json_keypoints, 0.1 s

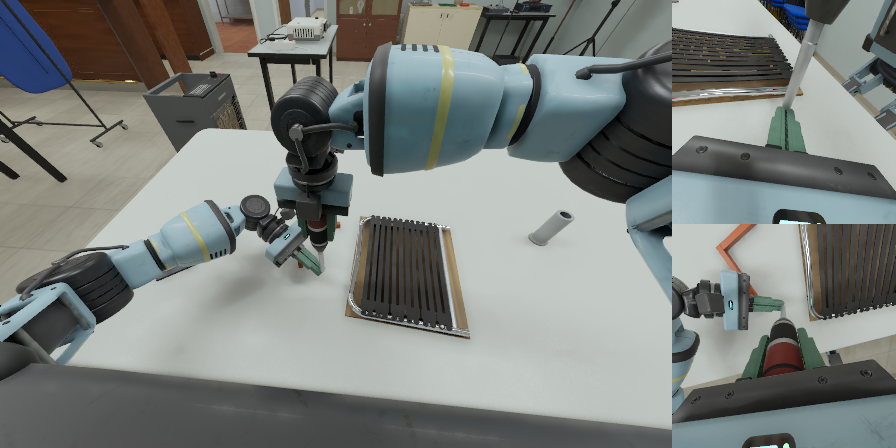R 451 61 206, -4 0 -100, -9 -100 0, 37. L 460 72 48, -45 -80 -40, -87 49 0, 1. Base. Head 5 50. Camera 196 6 533, 64 5 -76, 8 -100 0
{"right": {"points": [455.7, 60.9, 325.5, 453.8, 89.6, 205.5, 448.5, 32.6, 205.6]}, "left": {"points": [514.1, 167.4, 95.4, 450.6, 76.8, 47.7, 469.2, 66.4, 47.6]}, "base": [0.0, 0.0, 0.000], "head": [0.085, 0.867]}

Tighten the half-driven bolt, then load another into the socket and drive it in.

{"right": {"points": [455.2, 60.4, 327.5, 456.5, 83.1, 207.6, 445.0, 39.5, 207.6]}, "left": {"points": [514.0, 167.3, 95.9, 451.1, 76.4, 48.0, 468.6, 66.6, 47.9]}, "base": [0.1, -0.1, 0.000]}
